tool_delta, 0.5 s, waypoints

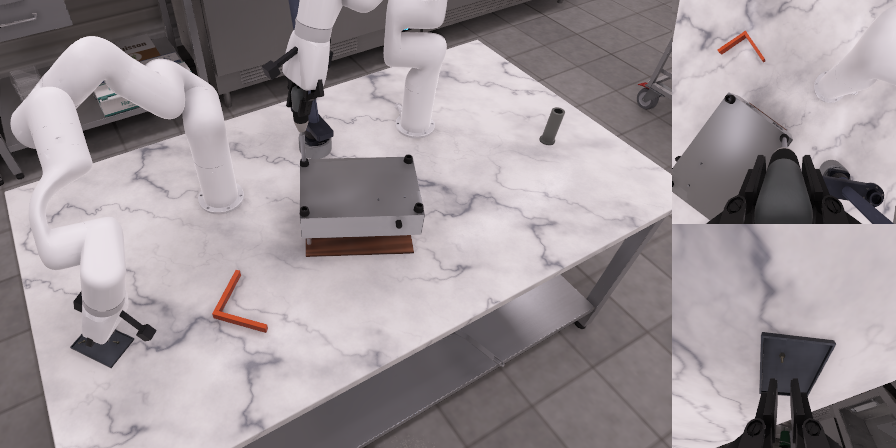R -497 991 571, -33 94 10, -28 0 -96, 13. L -82 698 987, -22 96 -18, -62 1 78, 36. Camera 1049, 0 75 66, 100 0 0

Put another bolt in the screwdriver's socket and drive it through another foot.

R500500500 L499497500500501500490
